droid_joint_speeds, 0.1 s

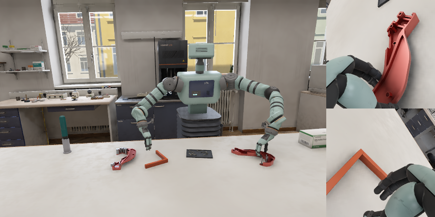R joints 13 52 3 101 78 -78 14, 491 -409 61, 1 -4 -100, 95 31 0, 29, tips 12 19 104, 18 60 105, 3 61 105. L joints 68 55 -75 73 120 -54 -33, 568 228 21, -5 11 -99, -40 91 12, 37, tips 13 -16 104, 17 -67 105, 4 -65 105. Torso joints 222. Base. Camera 1517 -369 515, -97 5 -22, 6 100 -3

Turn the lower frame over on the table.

[0.00, 0.00, 0.00, 0.00, 0.00, 0.00, 0.00, 0.63, 0.000, 0.000, 0.000, 0.000, 0.000, 0.000, 0.000, 0.000, 0.000, -0.02, -0.06, 0.12, -0.10, 0.23, -0.33, -0.42, 0.72, 0.000, 0.000, 0.000, 0.000, 0.000, 0.000, 0.000, 0.000, 0.000, 0.000, 0.000, 0.000, 0.00]
